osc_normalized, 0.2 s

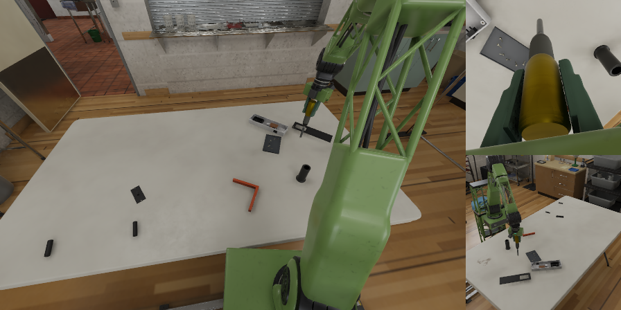R 766 -150 236, -12 9 -99, -77 -64 3, 34. Base. Head 2 48. Camera 19 197 747, 67 2 -74, 3 -100 0

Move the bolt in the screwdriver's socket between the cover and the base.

[0.275, -0.042, -0.072, 0.014, -0.001, 0.063, 1.00, 0.000, 0.000, 0.000, 0.000, 0.000]
